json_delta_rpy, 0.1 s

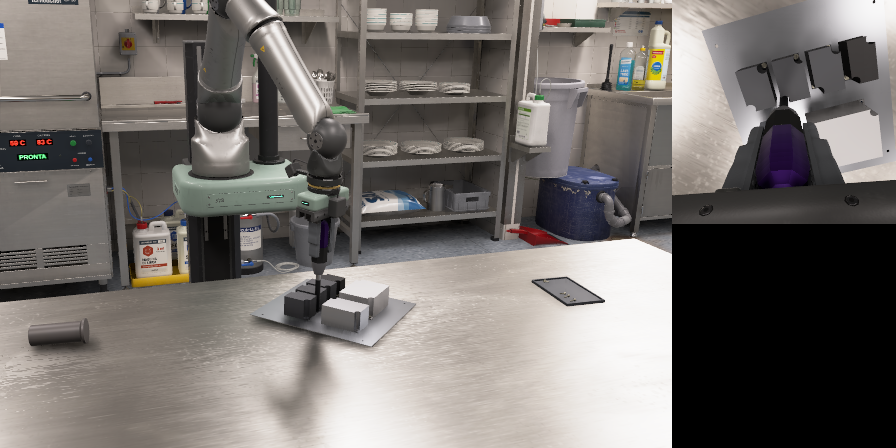R 511 116 152, -5 -3 -100, -57 82 1, 31. Base. Camera 1756 -284 595, -90 31 -29, 32 95 2

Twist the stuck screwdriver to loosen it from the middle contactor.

{"arm": {"position": {"x": -0.4, "y": 0.6, "z": 0.5}, "rotation": {"roll": -0.2, "pitch": -0.2, "yaw": 0.4}, "grip": 0.19}}
